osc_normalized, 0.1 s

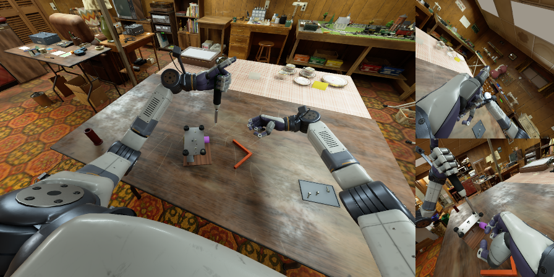R 593 14 188, -67 58 -47, 64 76 3, 7, tips 17 32 106, 18 63 108, 7 44 74, -10 40 66, -21 39 59. L 582 116 403, -25 -97 -4, -97 26 -5, 0, tips 65 -95 79, 22 -35 62, 5 -31 63, -11 -29 62, -28 -40 72. Base. Head 22 49. Camera 122 29 652, 60 24 -76, 37 -93 0

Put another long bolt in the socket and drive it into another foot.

[0.016, 0.018, 0.002, -0.055, -0.058, 0.066, 0.86, 0.000, 0.000, 0.000, 0.000, 0.000, 0.000, 0.000, 0.000, 0.000, 0.000, 0.000, 0.000, 0.000, 0.000, 0.000, 0.022, 0.103, -0.022, 0.000, 0.000, 0.000, 1.00, 0.000, 0.000, 0.000, 0.000, 0.000, 0.000, 0.000, 0.000, 0.000, 0.000, 0.000, 0.000, 0.000, 0.000, 0.000, 0.000, 0.000, 0.000, 0.000, 0.000]
